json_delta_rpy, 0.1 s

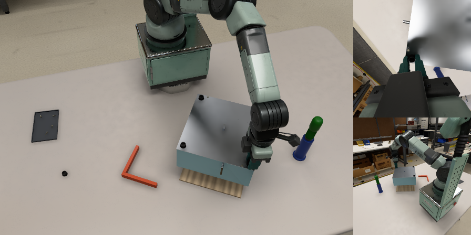R 603 78 208, 0 -1 -100, -97 23 0, 18. Camera 1046 -285 1085, -60 17 -78, 27 96 0

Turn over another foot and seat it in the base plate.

{"arm": {"grip": 0.35}}
